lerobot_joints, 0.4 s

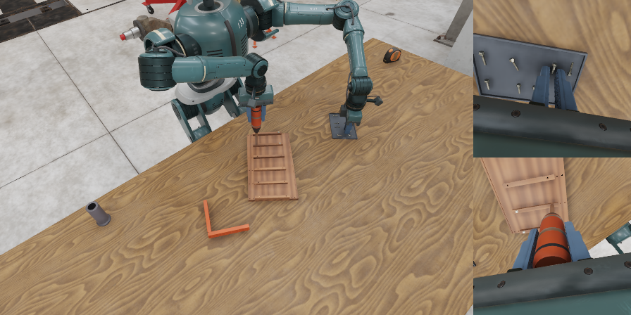R joints 118 24 -112 121 -72 70 -57, 337 -58 162, 0 0 -100, -57 -82 0, 36. L joints 93 43 -117 84 -85 66 82, 512 267 17, 0 0 -100, 67 -74 0, 9. Torso joints 324. Base. Camera 920 -545 851, -54 36 -76, 62 78 -7
{"right_j1.pos": 118.1, "right_j2.pos": 24.5, "right_j3.pos": -112.0, "right_j4.pos": 120.7, "right_j5.pos": -71.6, "right_j6.pos": 69.8, "right_j7.pos": -57.0, "right_grip.pos": 33, "left_j1.pos": 93.4, "left_j2.pos": 42.9, "left_j3.pos": -116.7, "left_j4.pos": 84.4, "left_j5.pos": -84.8, "left_j6.pos": 66.2, "left_j7.pos": 82.2, "left_grip.pos": 8, "t1.pos": 324.4, "forward.pos": 0.0, "left.pos": 0.0, "turn_left.pos": 0.0}

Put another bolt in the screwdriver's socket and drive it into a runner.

{"right_j1.pos": 117.7, "right_j2.pos": 24.5, "right_j3.pos": -112.4, "right_j4.pos": 120.7, "right_j5.pos": -72.1, "right_j6.pos": 69.4, "right_j7.pos": -57.0, "right_grip.pos": 0, "left_j1.pos": 93.0, "left_j2.pos": 42.7, "left_j3.pos": -116.8, "left_j4.pos": 84.0, "left_j5.pos": -84.9, "left_j6.pos": 65.9, "left_j7.pos": 82.1, "left_grip.pos": 9, "t1.pos": 324.1, "forward.pos": 0.1, "left.pos": 0.1, "turn_left.pos": 0.0}
